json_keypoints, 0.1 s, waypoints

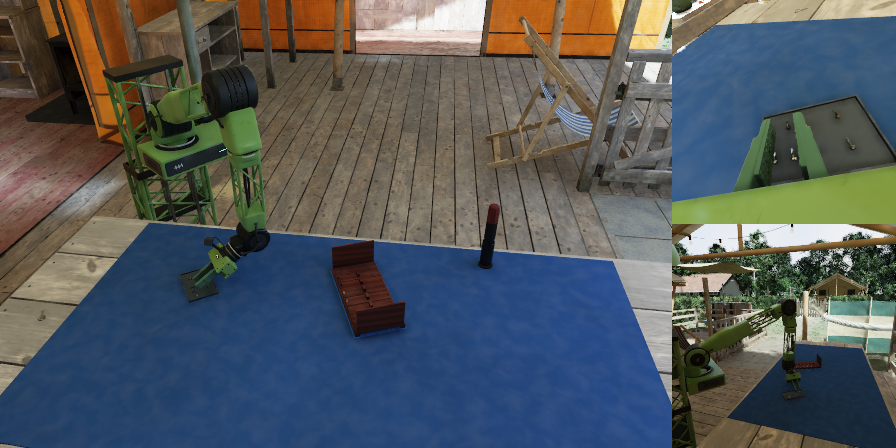R 644 -287 34, -25 -82 -52, -96 29 0, 24. Base. Camera 1900 -779 1097, -63 54 -56, 67 74 -3
{"arm": {"points": [673.1, -188.9, 96.9, 664.6, -293.5, 34.6, 622.4, -280.7, 34.4]}, "base": [0.0, 0.0, 0.000]}

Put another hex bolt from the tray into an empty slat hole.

{"arm": {"points": [670.8, -189.0, 87.3, 662.4, -295.1, 27.6, 620.0, -282.6, 27.6]}, "base": [0.1, 0.1, 0.000]}
